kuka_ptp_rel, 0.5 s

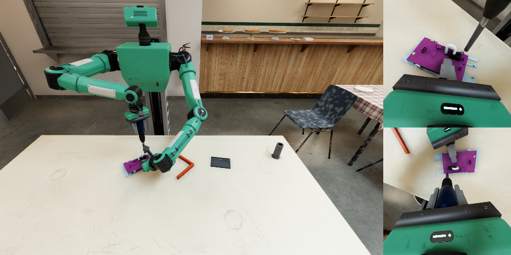R joints 92 15 -99 100 -91 80 45, 523 33 959, 3 2 -100, 65 -76 0, 37. L joints 51 16 -59 53 107 -93 76, 593 42 790, -55 -65 -53, -77 64 0, 0. Torso joints 652. Base. Camera 1297 309 1510, -83 0 -56, -1 100 1

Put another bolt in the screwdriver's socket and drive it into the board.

R: PTP_REL {A1 -0.63, A2 0.03, A3 -0.45, A4 -0.32, A5 -0.64, A6 -0.50, A7 -0.25}
R: GRIP(0.2)
L: PTP_REL {A1 -0.06, A2 -0.24, A3 -0.04, A4 -0.61, A5 -0.12, A6 0.01, A7 -0.44}
L: GRIP(0.2)
